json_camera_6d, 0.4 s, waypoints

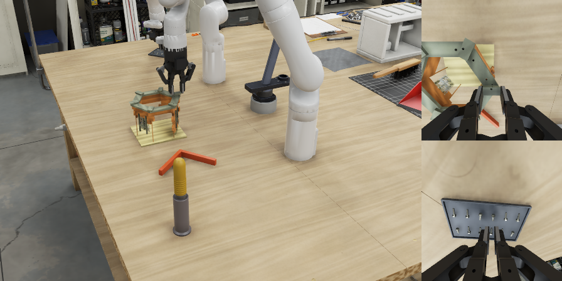R -234 -464 2295, 7 70 71, -95 -16 26, 8. L -115 -182 1603, -1 86 51, 92 -20 35, 28. Camera 827, 0 -86 -51
{"right": {"position": [-0.234, -0.464, 2.295], "rotation": [-0.298, 0.692, -0.657, -0.952, -0.162, 0.261], "gripper": 0.008}, "left": {"position": [-0.115, -0.182, 1.603], "rotation": [-0.398, -0.471, 0.787, 0.917, -0.199, 0.345], "gripper": 0.028}}

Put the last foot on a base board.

{"right": {"position": [-0.234, -0.464, 2.295], "rotation": [-0.298, 0.692, -0.657, -0.952, -0.162, 0.261], "gripper": 0.009}, "left": {"position": [-0.115, -0.180, 1.605], "rotation": [-0.398, -0.471, 0.787, 0.918, -0.197, 0.345], "gripper": 0.019}}
